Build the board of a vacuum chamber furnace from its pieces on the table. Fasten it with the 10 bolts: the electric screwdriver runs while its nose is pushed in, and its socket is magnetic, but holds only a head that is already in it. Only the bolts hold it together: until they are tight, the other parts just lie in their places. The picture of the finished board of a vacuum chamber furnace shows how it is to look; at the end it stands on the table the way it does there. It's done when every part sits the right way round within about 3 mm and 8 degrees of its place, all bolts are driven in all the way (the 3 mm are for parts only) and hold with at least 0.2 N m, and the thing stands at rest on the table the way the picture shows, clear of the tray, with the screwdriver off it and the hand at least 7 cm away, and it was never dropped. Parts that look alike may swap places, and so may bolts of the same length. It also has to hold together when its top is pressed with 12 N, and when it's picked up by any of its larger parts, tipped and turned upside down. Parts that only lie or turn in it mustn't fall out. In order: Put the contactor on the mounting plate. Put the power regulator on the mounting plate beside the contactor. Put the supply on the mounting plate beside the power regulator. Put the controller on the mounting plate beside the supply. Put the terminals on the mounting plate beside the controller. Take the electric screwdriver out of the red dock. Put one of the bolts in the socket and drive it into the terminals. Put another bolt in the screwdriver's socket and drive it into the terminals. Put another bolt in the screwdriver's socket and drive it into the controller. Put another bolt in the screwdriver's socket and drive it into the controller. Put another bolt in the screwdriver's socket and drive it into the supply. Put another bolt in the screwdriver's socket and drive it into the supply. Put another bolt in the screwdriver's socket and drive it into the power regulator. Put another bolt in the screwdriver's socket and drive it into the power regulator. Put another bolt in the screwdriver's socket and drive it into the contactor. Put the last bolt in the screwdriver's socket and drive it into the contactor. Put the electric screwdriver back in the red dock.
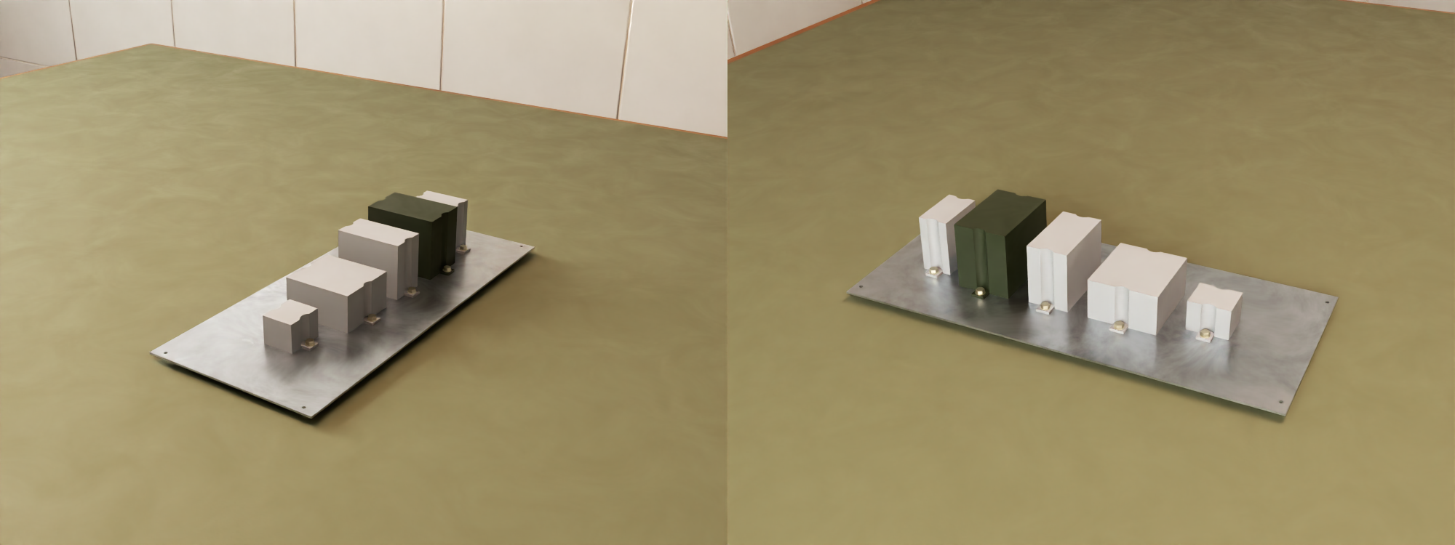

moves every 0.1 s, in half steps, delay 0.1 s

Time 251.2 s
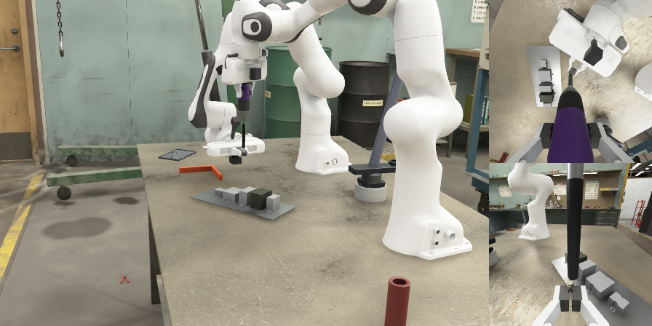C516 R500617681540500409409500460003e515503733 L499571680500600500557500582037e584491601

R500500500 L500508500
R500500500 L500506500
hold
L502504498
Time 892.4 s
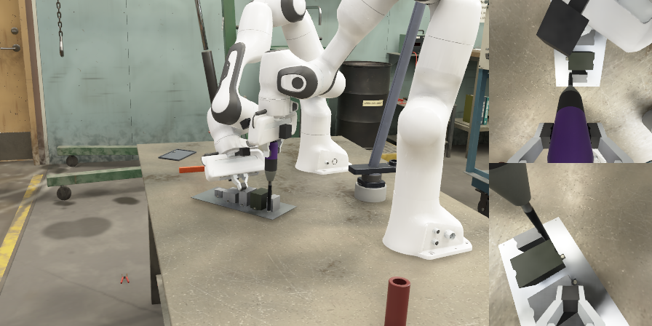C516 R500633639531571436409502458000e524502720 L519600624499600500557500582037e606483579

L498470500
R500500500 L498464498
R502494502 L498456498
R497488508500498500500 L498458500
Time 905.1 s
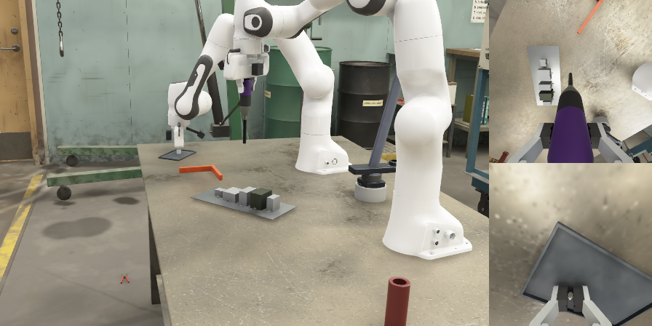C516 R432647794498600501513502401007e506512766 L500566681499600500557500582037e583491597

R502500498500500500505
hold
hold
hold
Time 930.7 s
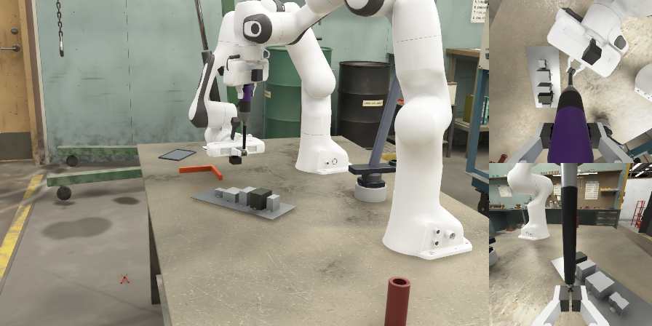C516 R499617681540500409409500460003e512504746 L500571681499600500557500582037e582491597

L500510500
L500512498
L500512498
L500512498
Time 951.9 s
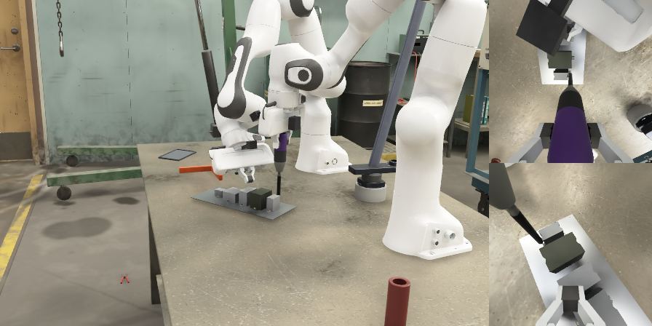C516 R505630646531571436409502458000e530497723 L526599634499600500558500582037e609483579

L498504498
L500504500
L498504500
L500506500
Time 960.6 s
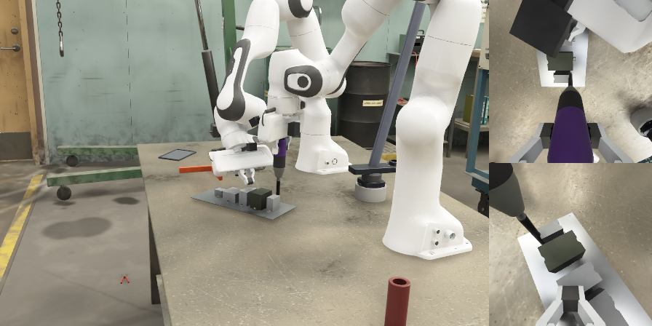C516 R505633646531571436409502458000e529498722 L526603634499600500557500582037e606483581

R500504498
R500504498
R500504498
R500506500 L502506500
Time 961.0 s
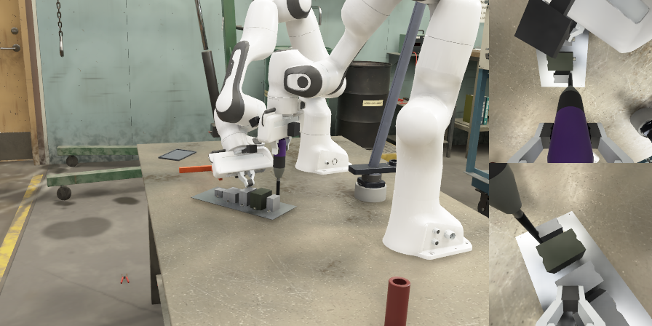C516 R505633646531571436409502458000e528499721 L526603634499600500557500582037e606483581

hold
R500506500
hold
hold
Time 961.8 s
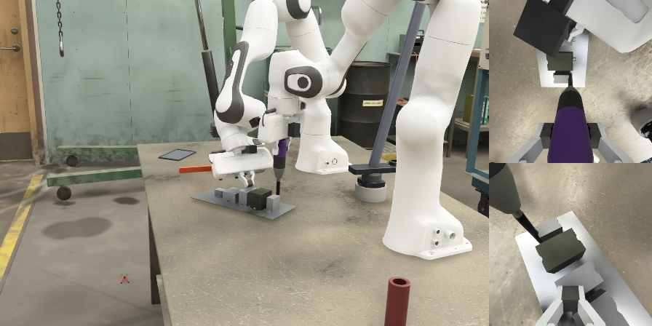C516 R505633646531570436409501458000e528499721 L526603634498600500557501582037e606483581

hold
hold
hold
L500506498
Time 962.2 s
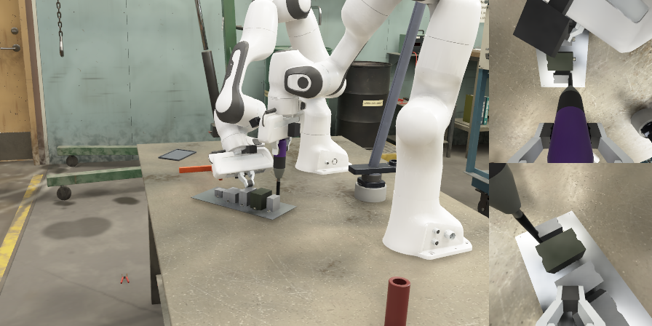C516 R505633646531570436409502458000e528499721 L526603634498600500557501582037e606483581

hold
hold
hold
hold
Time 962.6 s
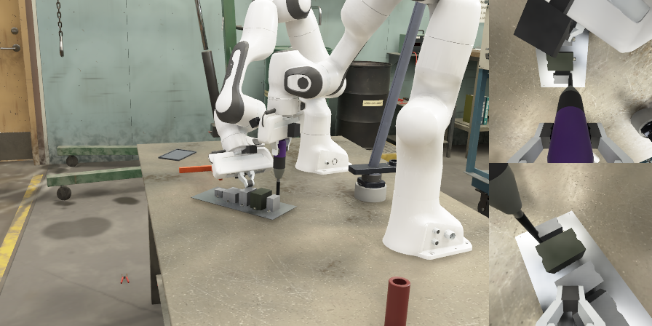C516 R505633646531570436409501458000e528499721 L526603634499600501557500582037e606483581

hold
hold
L502504500
hold
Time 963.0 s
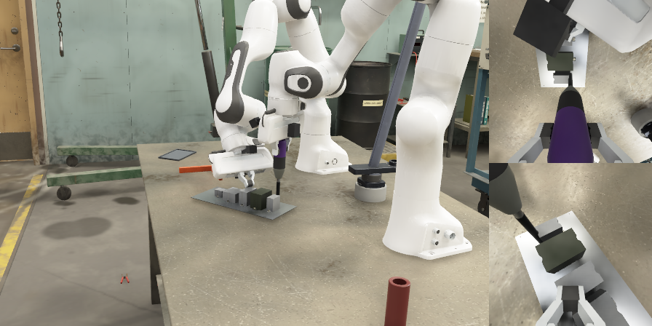C516 R505633646531570436409502458000e528499721 L526604634499600501557500582037e606483581

hold
hold
hold
hold
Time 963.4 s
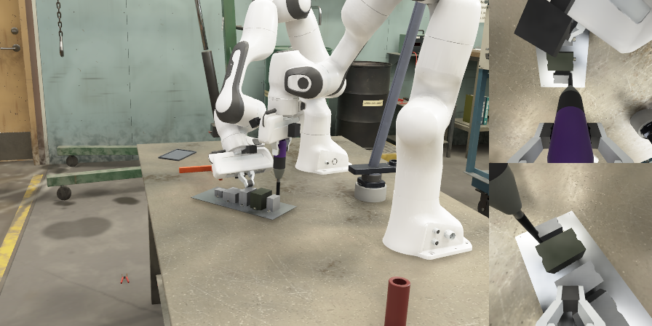C516 R505633646531570436409502458000e528499721 L526604634498600500557501582037e606483581

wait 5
L502506500
hold
L502508500
hold
hold
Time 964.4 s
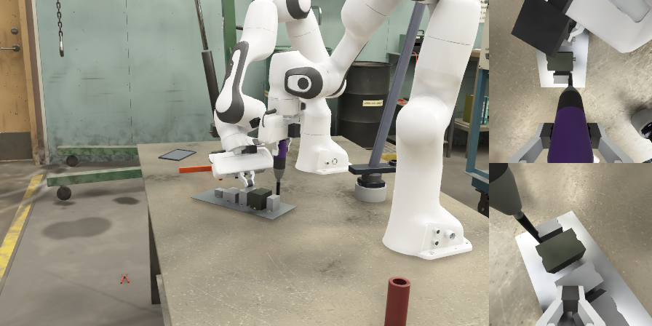C516 R505633646531570436409502458000e528499721 L526604634498600500557501582037e606483581

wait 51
L502504498
L500496498
L500488500
L500482500
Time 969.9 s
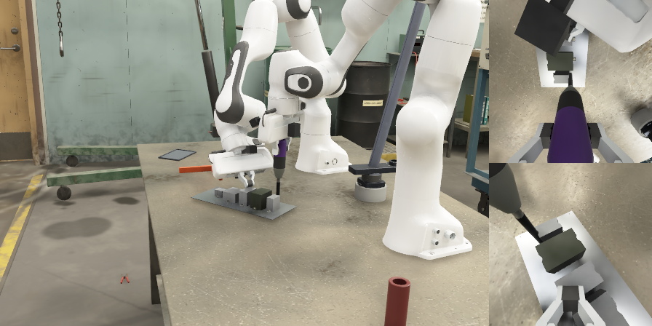C516 R505633646531570436409502458000e528499721 L526603634498600501557500582037e606483581

L500472502
L500468502
R500504500 L500466504
R500500504 L500458504
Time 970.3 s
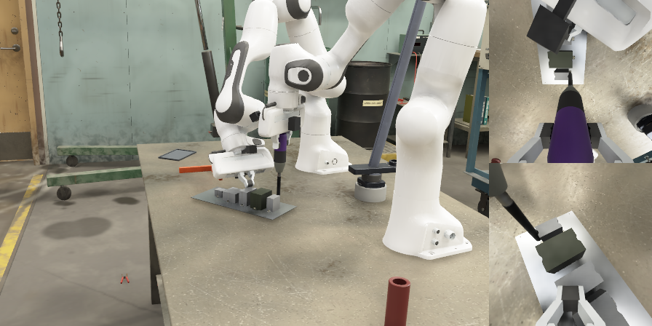C516 R505633646531570436409502458000e528499721 L527597634499600500557500582037e610483579

R499494510502500500530 L502454504
R500480526 L502458504
R503466544 L500470502
R507454561 L500484500
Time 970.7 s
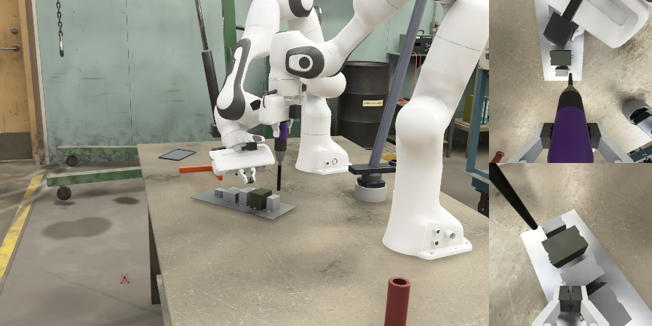C516 R505629651531571437409502458018e532495725 L527589635499600500557500582037e615483576

R513448569
R514444575
R514448571
R512458557
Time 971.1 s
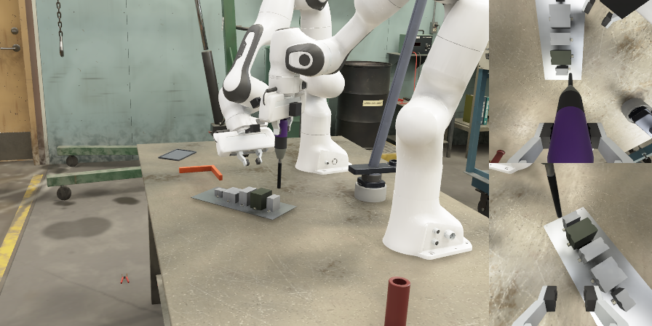C516 R508618667530571436409501458030e549486735 L527589635499600500557500582037e616483576

R509472539
R505486518
hold
hold
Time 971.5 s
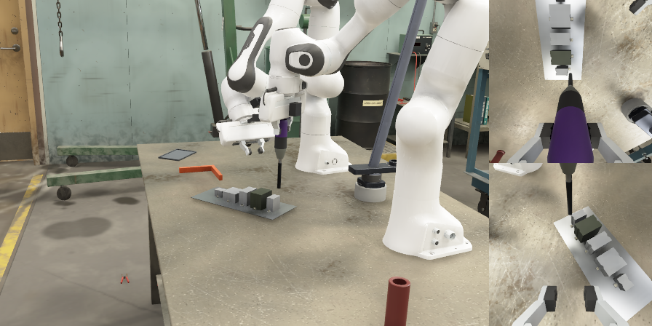C516 R509614672531571437409502458030e555485738 L527589635499600500557500582037e616483576

hold
R500500500
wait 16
L495496488500496500500
L488494469500490500500
L480492444500484500500
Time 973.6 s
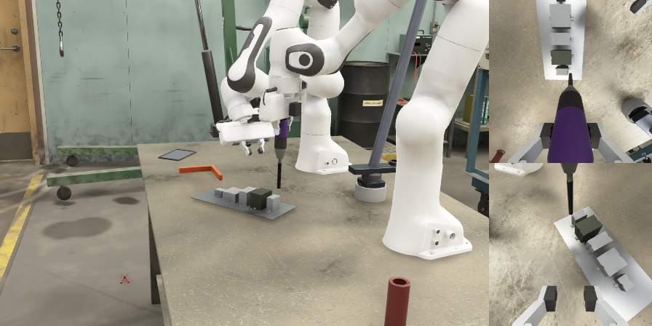C516 R509614672531571437409502458030e555485738 L526588633499600500556500583037e616483575

L474492424500478500500
L467490411500476500500
L463490405500474500500
L466488401500474500500
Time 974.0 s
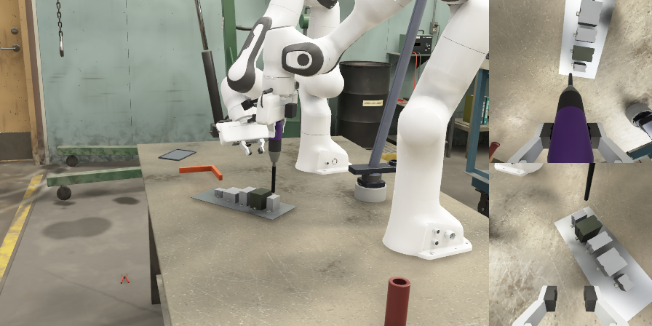C516 R509614672531571437409502458030e555485738 L520587616499600501541500591037e619484573

L470486399498472500500
L474486400498472500500
L478488402498474500500
L480488402500474502500
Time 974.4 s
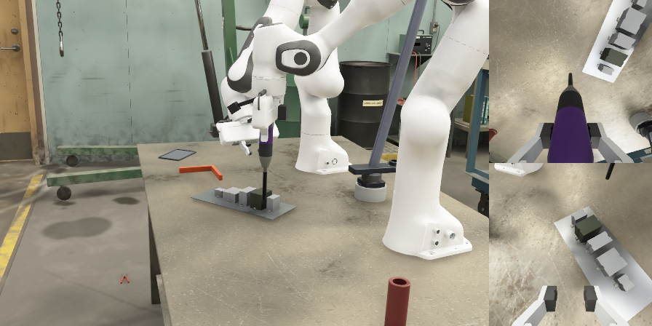C516 R509614672531571437409502458030e555485738 L514585594499600500522500598037e620484572

L480488400500472502500
L484488398498472500500
L488488399498472500500e493500491
L492486397498474500500
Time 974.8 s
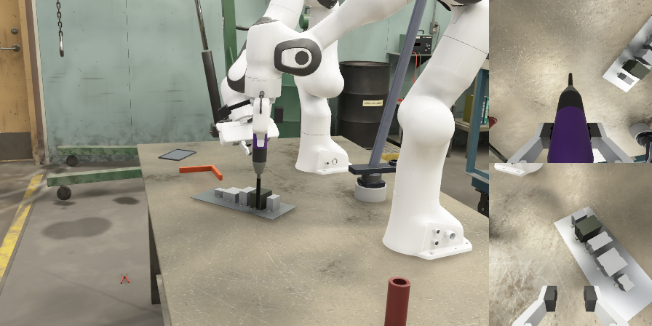C516 R509614672531571437409502458030e555485738 L509582570499600500498500600037e620484571

L498486398500474500500
L506486398500472500500
L512484399498472500500
L520484399498474500500
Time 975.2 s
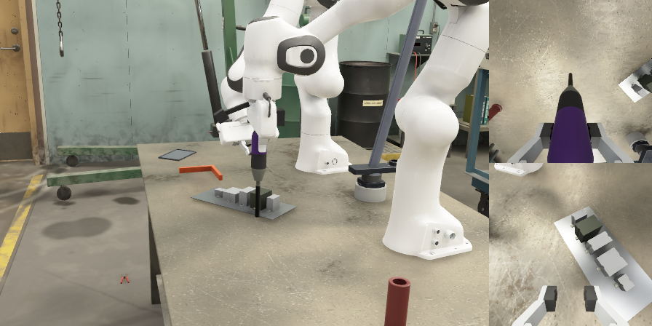C516 R509614672531571437409502458030e555485738 L510580550499600500481500598037e620484571

L526486400498474500500
L536486405500472500500
L543486409500472500500
L551484414498474502500
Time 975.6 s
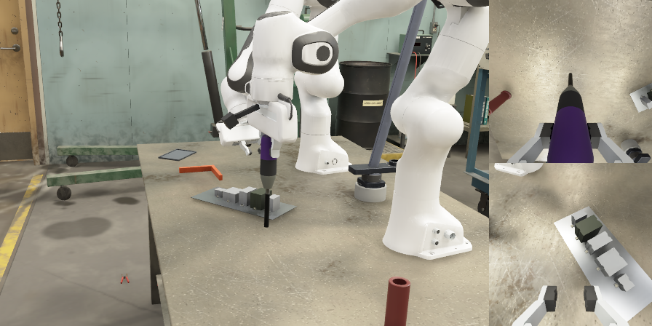C516 R509614672531571437409502458030e555485738 L517577529499600500461500592037e622484570

L556484420498474500500
L560486422500472500500
L562488423500472500500
L566486423498474500500
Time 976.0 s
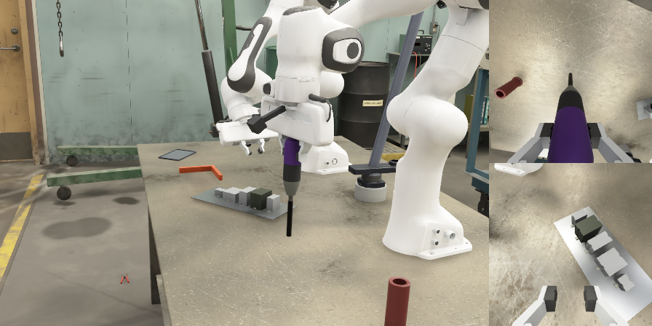C516 R509614672531571437409502458030e555485738 L531574509498600500441499581037e626485572

L570484427498474498500
L574486432500472500500
L575490436500472500500
L577490438498474500500
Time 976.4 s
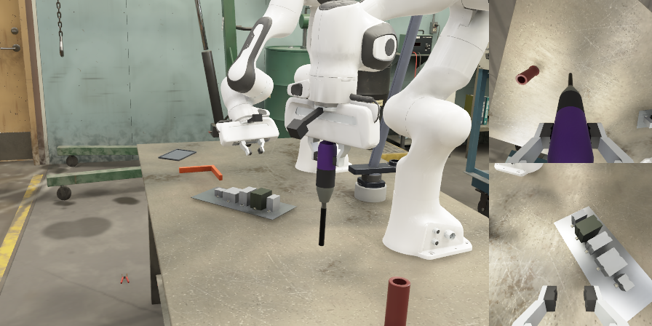C516 R509614672531571437409502458030e555485738 L546572494498600499426499567037e630486574

L579488436498474498500e514504503
L581488438500474498500
L581490442500474500500
L570494451500478500500
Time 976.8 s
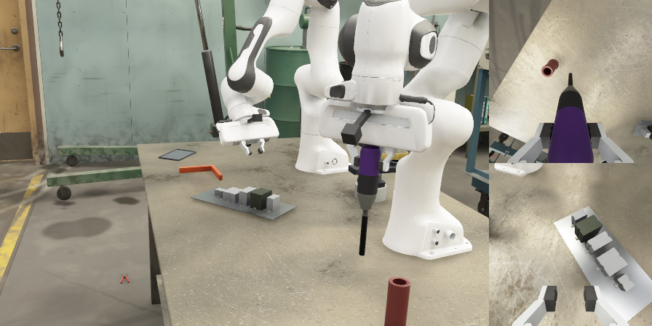C516 R509614672531571437409502458030e555485738 L564570480499600499414500551037e632486575

L557502460500482500500
L538510475498488498500
L519512489
L504508498498498500500
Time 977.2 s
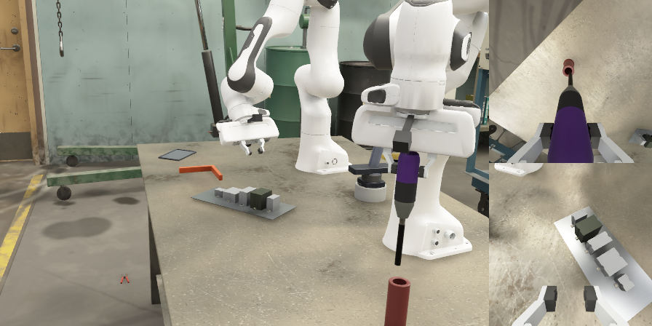C516 R509614672531571437409502458030e555485738 L573571474499600499409500542037e631486574

L502502500
L500498500500500500500
hold
hold
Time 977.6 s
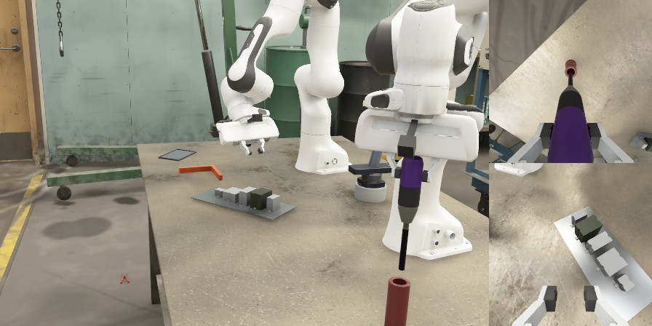C516 R509614672531571437409502458030e555485738 L573572474500600498409500542037e631486574

hold
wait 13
L500502500
L502508500
L502516500
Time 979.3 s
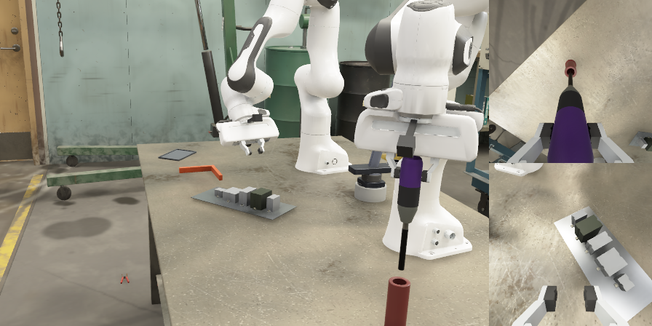C516 R509614672531571437409502458030e555485738 L573573474500600498409500542037e631486574

L500522500
L500526502
L500524502
L500524500
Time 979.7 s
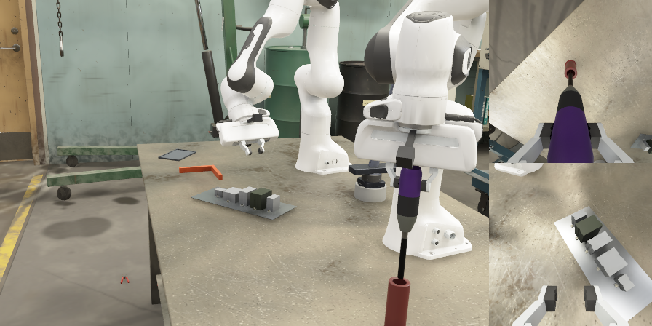C516 R509614672531571437409502458030e555485738 L573578474500600499409500542037e629486573

L502530498
L502538498
L500542500
L500548502
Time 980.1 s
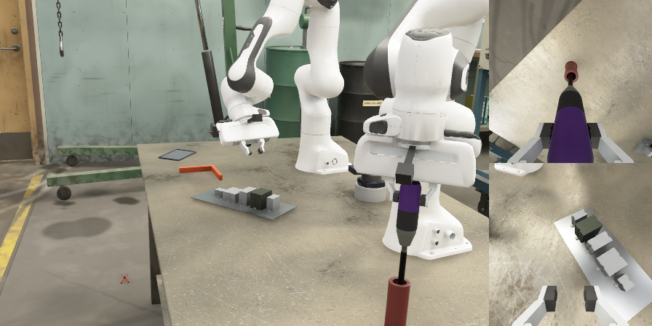C516 R509614672531571437409502458030e555485738 L573586474499600499409500542037e626485570

L500554502
L498552500
L498548502
L500538500
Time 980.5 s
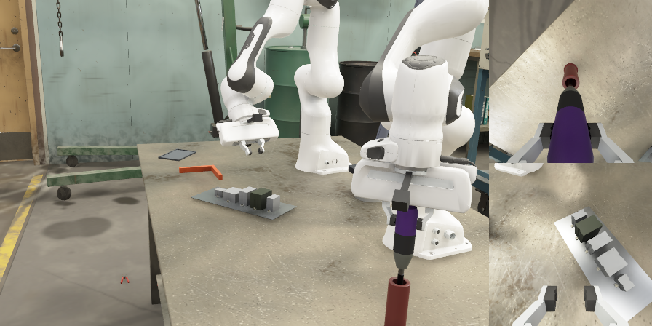C516 R509614672531571437409502458030e555485738 L573599474499600499409500542037e618484564

L500528500
L500516500
L500510500
L500506500
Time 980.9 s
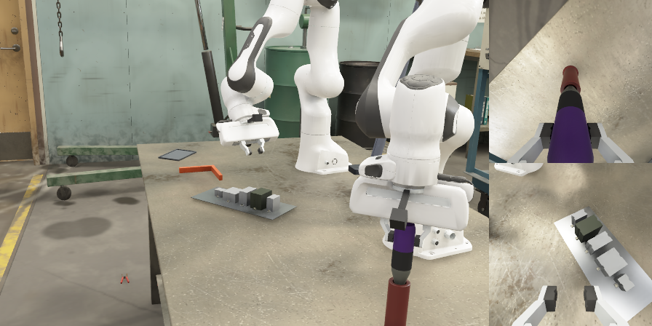C516 R509614672531571437409502458030e555485738 L573603474499600498409500542037e615484562

L500504500
hold
hold
hold
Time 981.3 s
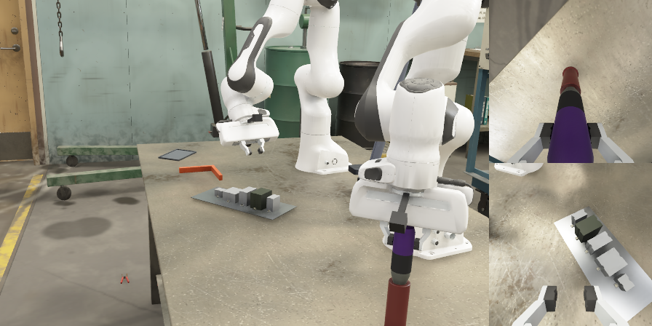C516 R509614672531571437409502458030e555485738 L573604474499600498409500542037e614484562

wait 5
L500500500502500500527
hold
hold
hold
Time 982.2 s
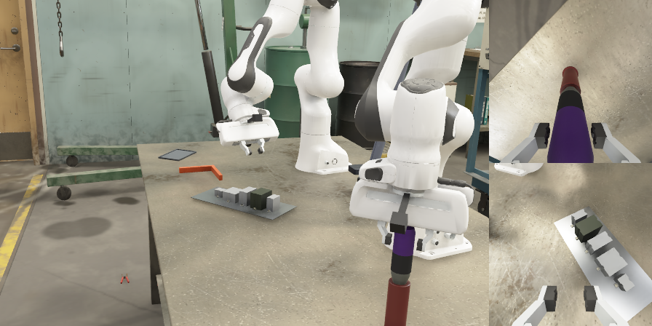C516 R509614672531571437409502458030e555485738 L573604474499600499409500542061e614484562

hold
hold
L500492500
L500478500
L500460500
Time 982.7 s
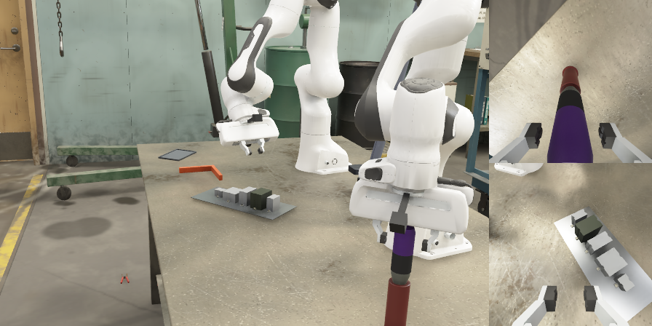C516 R509614672531571437409502458030e555485738 L573602474499600499409500542064e616484563

L502444502
L500432500
L500430498
L498438498
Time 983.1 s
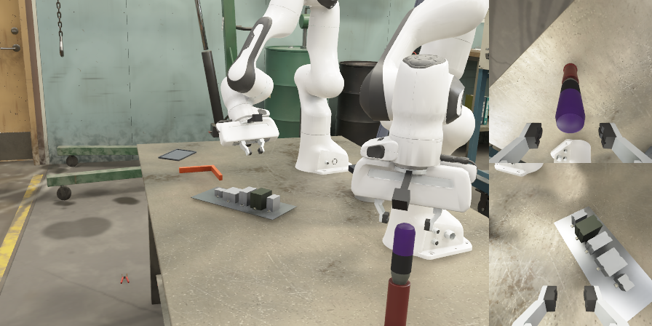C516 R509614672531571437409502458030e555485738 L573590474499600498409500542064e625485569

L498452500
L500470500
hold
hold
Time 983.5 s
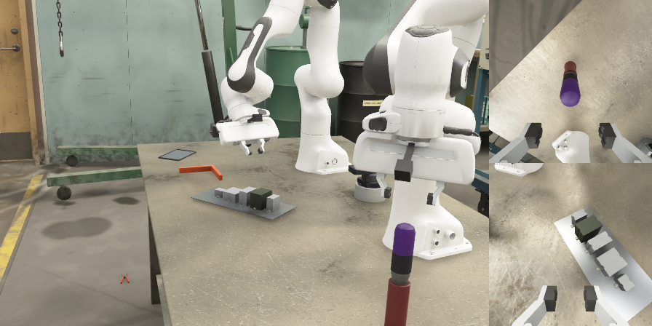C516 R509614672531571437409502458030e555485738 L573581474499600499409500542064e628485572

hold
hold
hold
hold
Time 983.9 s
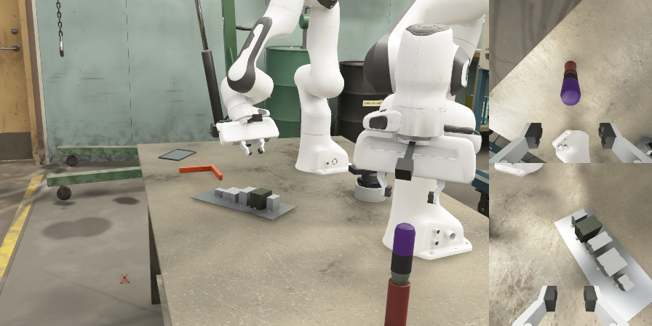C516 R509614672531571437409502458030e555485738 L573581474499600499409500542064e628485572

hold
hold
hold
hold
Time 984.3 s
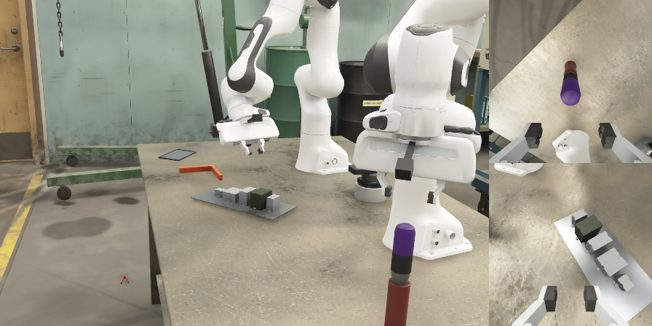C516 R509614672531571437409502458030e555485738 L573581474499600499409500542064e628485572

done
